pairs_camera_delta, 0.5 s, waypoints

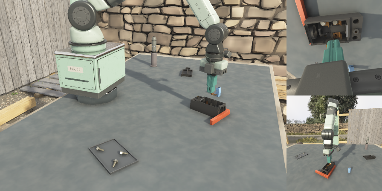R 277 -26 1007, 1 92 39, -76 -25 60, 0. Camera 476, -1 -92 -40

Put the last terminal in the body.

position x=+6 y=+26 z=-3 rotation rx=-0.3 ry=+5.1 rz=+2.4 grip=-1
